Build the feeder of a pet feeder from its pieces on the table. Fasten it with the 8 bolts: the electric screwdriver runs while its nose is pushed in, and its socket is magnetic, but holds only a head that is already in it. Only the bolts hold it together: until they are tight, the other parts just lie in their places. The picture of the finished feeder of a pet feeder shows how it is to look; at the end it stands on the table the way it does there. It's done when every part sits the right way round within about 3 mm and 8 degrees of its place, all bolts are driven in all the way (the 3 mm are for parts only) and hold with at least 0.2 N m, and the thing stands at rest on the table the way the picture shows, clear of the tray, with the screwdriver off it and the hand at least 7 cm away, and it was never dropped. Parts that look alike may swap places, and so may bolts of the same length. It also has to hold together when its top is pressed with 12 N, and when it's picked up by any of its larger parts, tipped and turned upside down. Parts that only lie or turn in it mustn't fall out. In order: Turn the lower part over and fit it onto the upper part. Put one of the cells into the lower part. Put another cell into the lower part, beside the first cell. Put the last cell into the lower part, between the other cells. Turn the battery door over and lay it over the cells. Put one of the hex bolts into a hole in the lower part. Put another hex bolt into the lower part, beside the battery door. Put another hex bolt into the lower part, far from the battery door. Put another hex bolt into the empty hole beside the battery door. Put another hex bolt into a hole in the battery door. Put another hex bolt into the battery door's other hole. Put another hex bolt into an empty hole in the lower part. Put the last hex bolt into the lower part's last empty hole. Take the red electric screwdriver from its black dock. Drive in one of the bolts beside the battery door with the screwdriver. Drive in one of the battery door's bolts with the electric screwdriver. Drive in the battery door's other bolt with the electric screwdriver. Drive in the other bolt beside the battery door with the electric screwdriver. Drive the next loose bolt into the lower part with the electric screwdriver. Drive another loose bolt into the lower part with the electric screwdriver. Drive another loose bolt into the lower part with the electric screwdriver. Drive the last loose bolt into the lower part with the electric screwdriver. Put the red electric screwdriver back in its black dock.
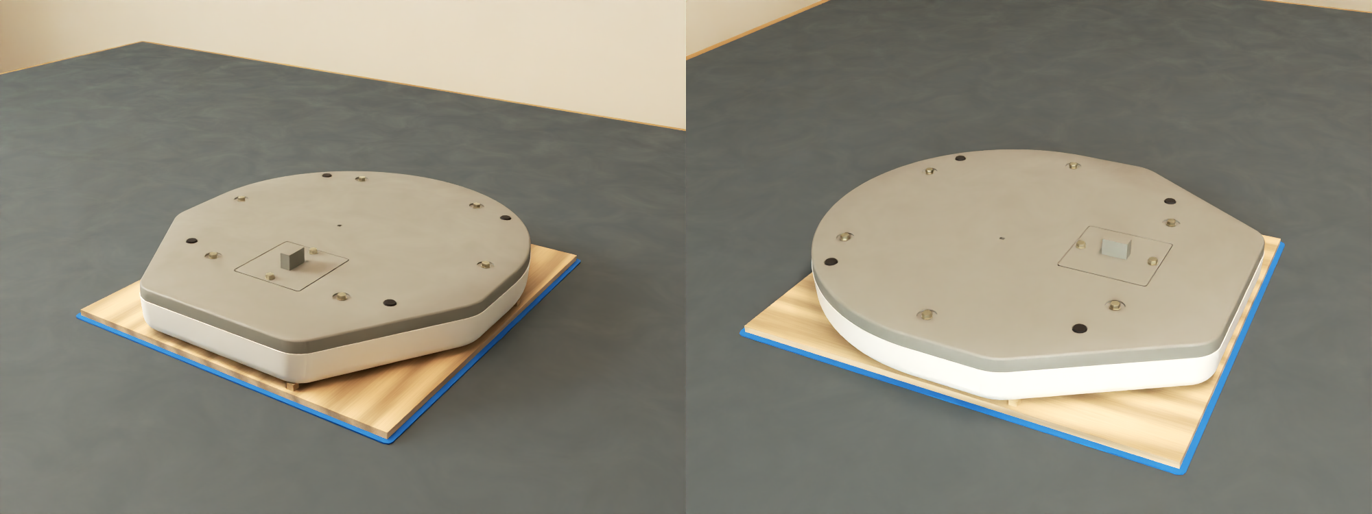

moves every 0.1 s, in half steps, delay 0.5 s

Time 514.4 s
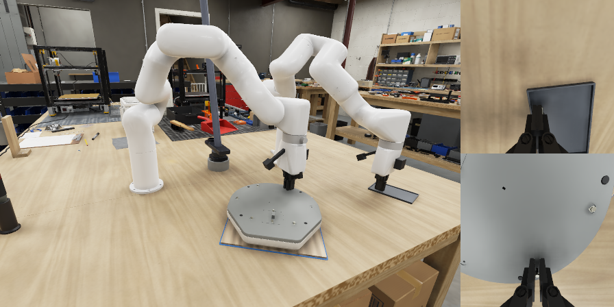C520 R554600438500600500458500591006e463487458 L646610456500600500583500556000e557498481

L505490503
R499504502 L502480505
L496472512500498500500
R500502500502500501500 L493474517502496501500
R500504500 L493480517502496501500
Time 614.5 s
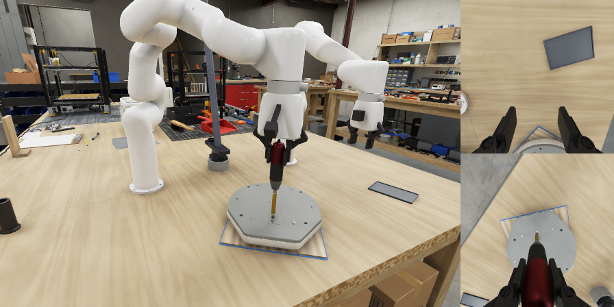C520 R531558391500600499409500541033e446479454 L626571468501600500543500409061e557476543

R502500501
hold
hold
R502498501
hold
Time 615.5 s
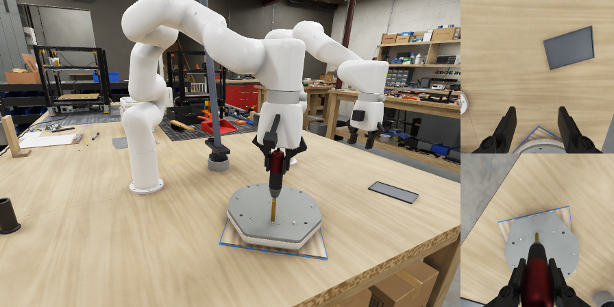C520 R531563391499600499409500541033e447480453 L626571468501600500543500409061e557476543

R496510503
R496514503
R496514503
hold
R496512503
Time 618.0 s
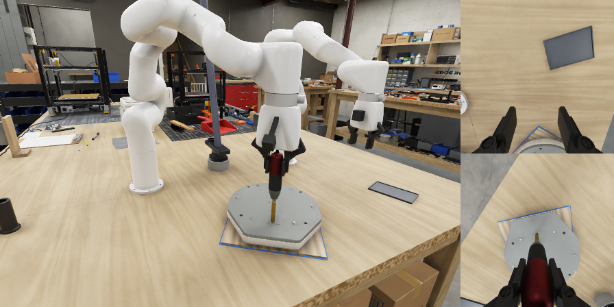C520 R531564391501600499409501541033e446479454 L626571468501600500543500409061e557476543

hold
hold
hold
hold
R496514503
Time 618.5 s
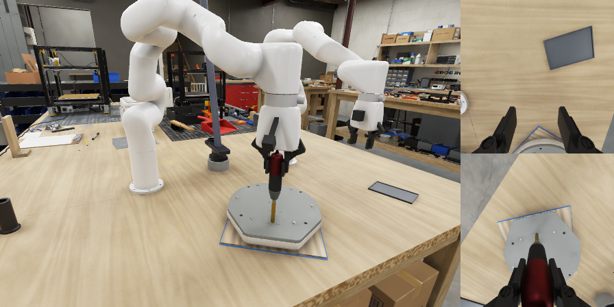C520 R531564391501600499409501541033e446479454 L626571468501600500543500409061e557476543

R495514504
hold
hold
R495514502
hold
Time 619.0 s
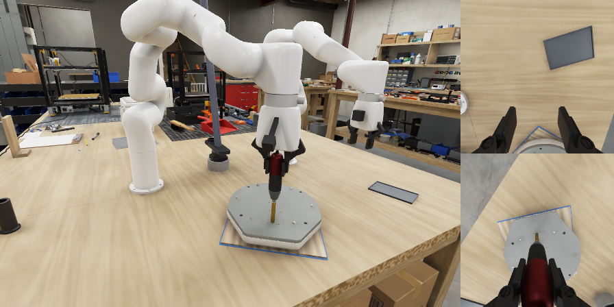C520 R531564391501600499409501541033e446479454 L626571468501600500543500409061e557476543

hold
hold
hold
hold
hold
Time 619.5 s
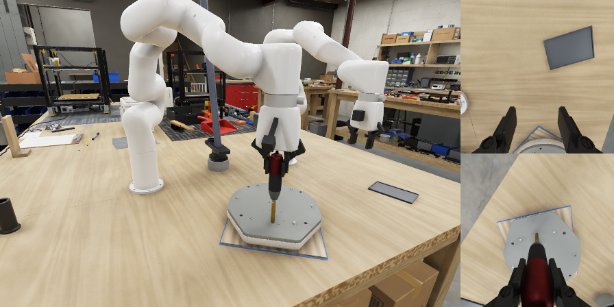C520 R531565391501600499409501540033e446479454 L626571468501600500543500409061e557476543

hold
hold
hold
hold
hold
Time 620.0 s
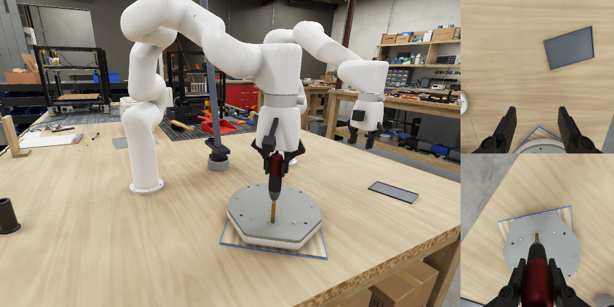C520 R531565391501600499408501540033e446479454 L626571468501600500543500409061e557476543

hold
hold
hold
hold
hold
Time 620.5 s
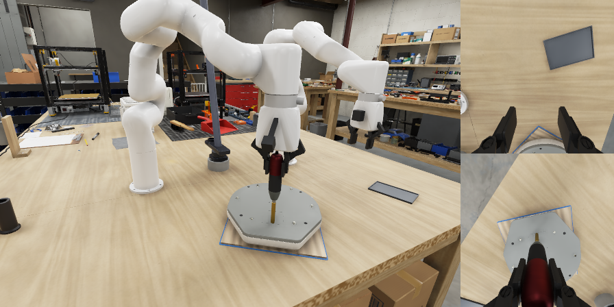C520 R531565391501600499409501540033e446479454 L626571468501600500543500409061e557476543

hold
hold
R496512503
R496510503
R499506502
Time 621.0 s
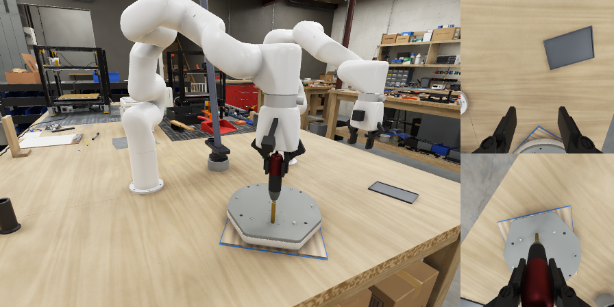C520 R531565391501600499409501540033e446479454 L626571468501600500543500409061e557476543

R500500500
R501496498
R503488499
R504476500
R514466498
R529466497
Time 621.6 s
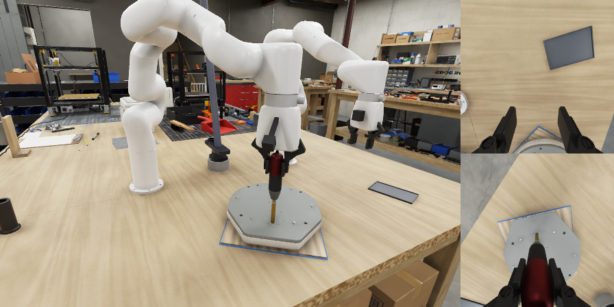C520 R531564391500600499409501541033e446479454 L626571468501600500543500409061e557476543

R542478497
R558480497
R558484497
R544492498
R528492499
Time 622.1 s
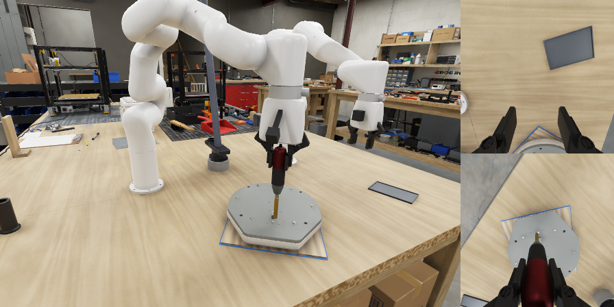C520 R533559391500600499409500541033e447480453 L626571468501600500543500409061e557476543

hold
R504498500
hold
hold
hold
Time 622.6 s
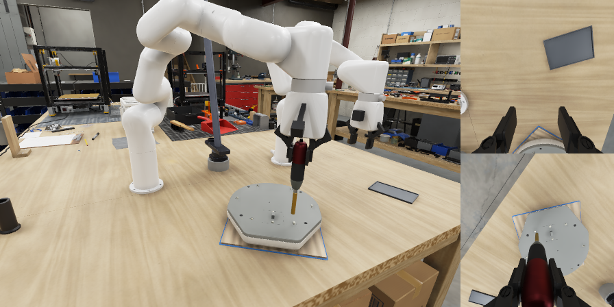C520 R545556390499600499409500541033e457485451 L626571468501600500542500409061e557476543

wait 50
R500500500
R498504499
R499514497
R497522496
R497526496
R497524496
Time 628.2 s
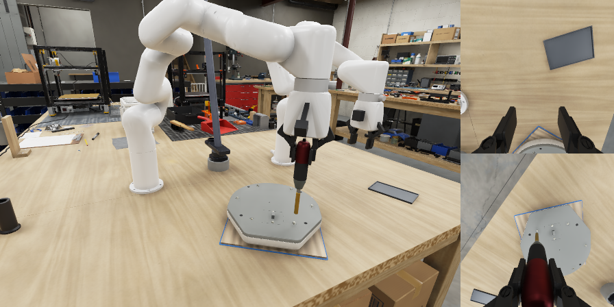C520 R546556390500600499409500541033e459486451 L626571468501600500543500409061e557476543

R499516497
R498510499
R500506500
R499508502
R496512503
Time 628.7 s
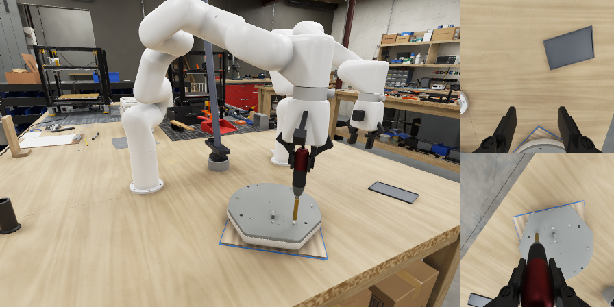C520 R546561389500600499409500541033e459486450 L626571468501600500543500409061e557476543

R495514504
R495516504
R495516504
R495516504
hold
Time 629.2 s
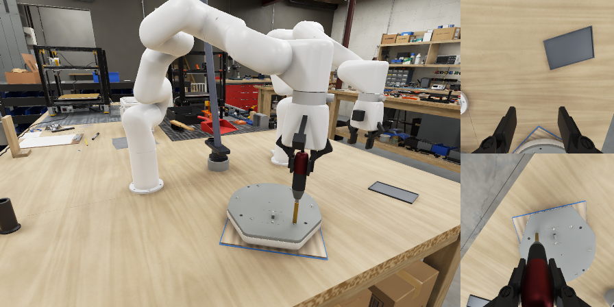C520 R546563389500600499409500541033e459486450 L626571468501600500543500409061e557476543

hold
hold
R496514503
R496512503
R496514503
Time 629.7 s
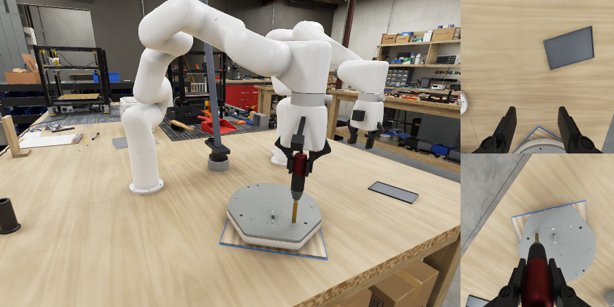C520 R545564390500600499409501540033e458486451 L626571468501600500543500409061e557476543

hold
R496514503
hold
hold
hold
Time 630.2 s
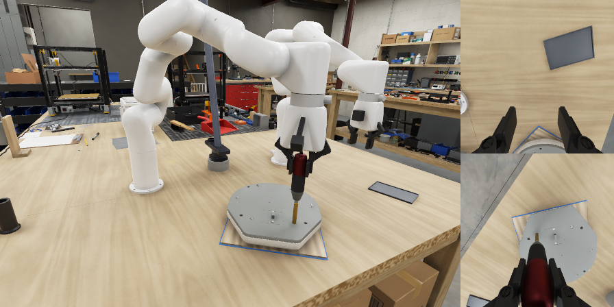C520 R545564389501600499409501541033e458485451 L626571468501600500543500409061e557476543

R496514503
hold
R497514501
hold
R496516503
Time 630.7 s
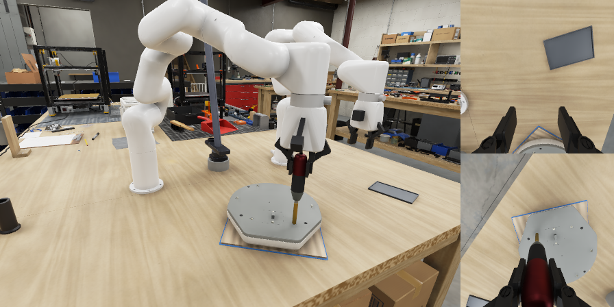C520 R545564390501600499409501541033e458485451 L626571468501600500543500409061e557476543

hold
hold
hold
hold
R495514502
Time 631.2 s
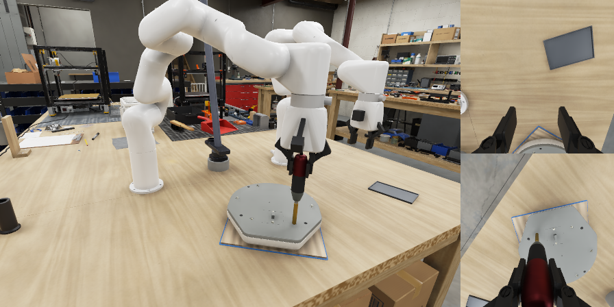C520 R545564389501600499409501540033e459486451 L626571468501600500543500409061e557476543

hold
hold
hold
R496516503
hold
